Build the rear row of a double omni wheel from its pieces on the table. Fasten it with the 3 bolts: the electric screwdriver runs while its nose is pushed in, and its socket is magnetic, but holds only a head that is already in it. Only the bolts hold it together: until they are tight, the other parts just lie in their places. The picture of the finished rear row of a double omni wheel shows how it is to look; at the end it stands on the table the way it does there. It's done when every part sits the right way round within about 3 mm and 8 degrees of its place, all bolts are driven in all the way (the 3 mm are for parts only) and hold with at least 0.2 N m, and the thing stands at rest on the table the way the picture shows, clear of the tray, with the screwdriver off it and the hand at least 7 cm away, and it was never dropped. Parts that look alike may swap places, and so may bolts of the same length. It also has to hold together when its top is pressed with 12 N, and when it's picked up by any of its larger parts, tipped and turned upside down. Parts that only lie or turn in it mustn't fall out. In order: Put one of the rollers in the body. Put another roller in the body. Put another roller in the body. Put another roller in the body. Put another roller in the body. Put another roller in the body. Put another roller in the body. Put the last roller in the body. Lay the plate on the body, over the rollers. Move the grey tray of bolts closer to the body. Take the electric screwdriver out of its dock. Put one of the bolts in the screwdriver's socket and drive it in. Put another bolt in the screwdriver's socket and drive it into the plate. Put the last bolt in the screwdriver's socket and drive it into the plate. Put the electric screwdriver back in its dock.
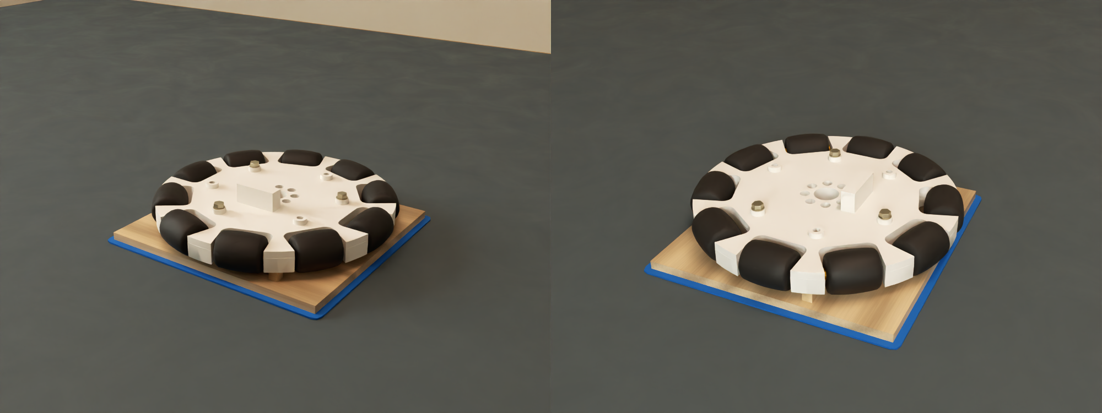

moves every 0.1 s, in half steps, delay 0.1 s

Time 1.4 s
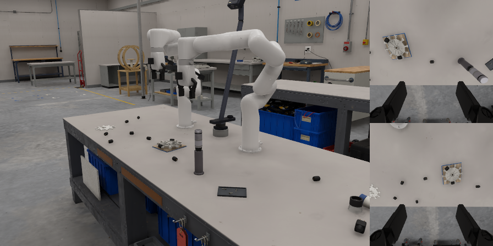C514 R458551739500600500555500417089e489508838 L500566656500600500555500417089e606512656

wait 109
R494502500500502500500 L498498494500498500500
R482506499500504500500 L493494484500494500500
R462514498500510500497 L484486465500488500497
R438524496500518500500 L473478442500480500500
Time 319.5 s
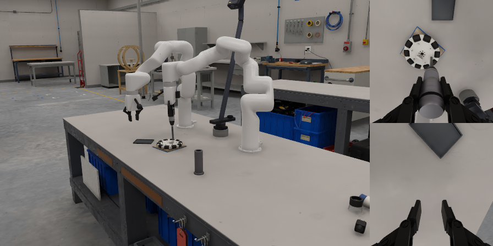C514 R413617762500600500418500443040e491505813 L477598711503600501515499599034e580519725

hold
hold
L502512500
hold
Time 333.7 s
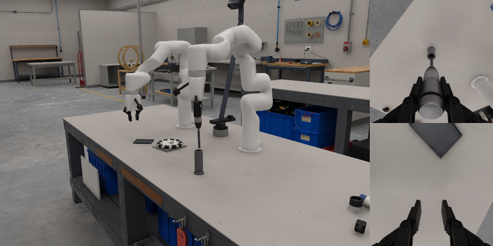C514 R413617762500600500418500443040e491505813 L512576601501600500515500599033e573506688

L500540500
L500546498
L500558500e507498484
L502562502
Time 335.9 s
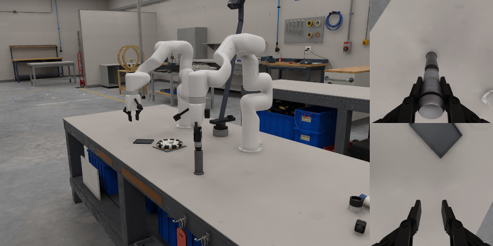C514 R413617762500600500418500443040e491505813 L512604601501600501515499599033e576506677

L498494498498500502500
hold
hold
hold
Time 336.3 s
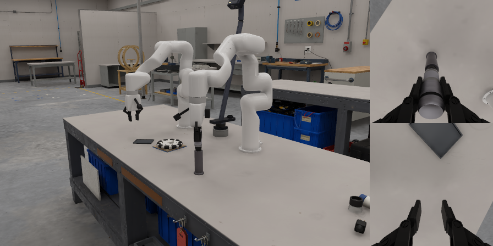C514 R413617762500600500418500443040e491505813 L512603600500600501515499599033e576506678

hold
L498500498500500500526
hold
hold
hold
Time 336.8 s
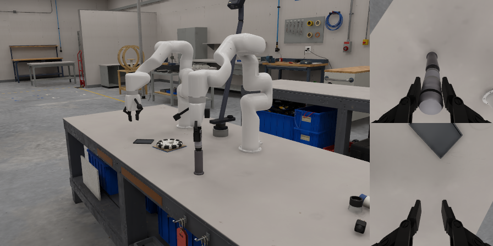C514 R413617762500600500418500443040e491505813 L512603600500600501515499599045e576506677

hold
hold
L500494500
L500484498
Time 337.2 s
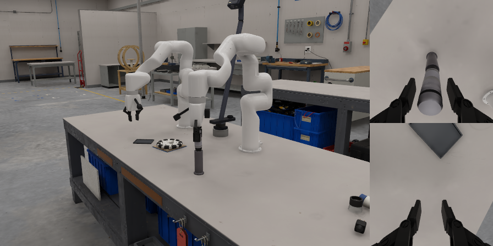C514 R413617762500600500418500443040e491505813 L512603600500600501515499599059e576506677

L500466498
L500448500
L496432500498500500513
L498430500500500500500
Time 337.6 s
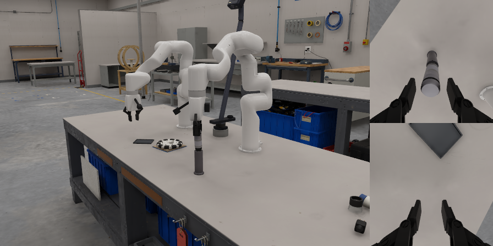C514 R413617762500600500418500443040e491505813 L512594600500600500515500599059e574506682

L500440500502500500520e499500514
L504458500
L502472500
L500488500500500500500
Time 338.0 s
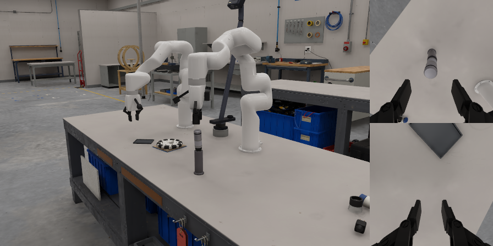C514 R413617762500600500418500443040e491505813 L512583600500600500515500599079e573506686

L502498500
hold
hold
hold
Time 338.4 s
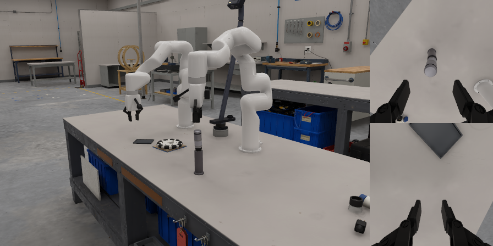C514 R413617762500600500418500443040e491505813 L512582600500600500515500599079e573506687

hold
hold
hold
hold
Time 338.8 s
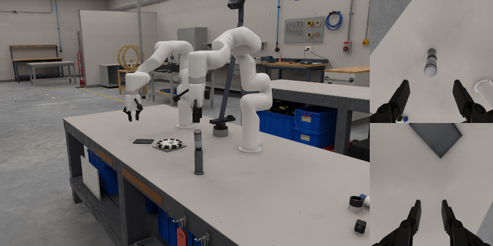C514 R413617762500600500418500443040e491505813 L512582600500600500515500599079e573506687

hold
hold
hold
hold
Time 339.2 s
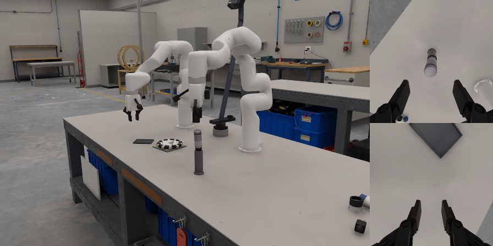C514 R413617762500600500418500443040e491505813 L512582600500600500515500599079e573506687

done
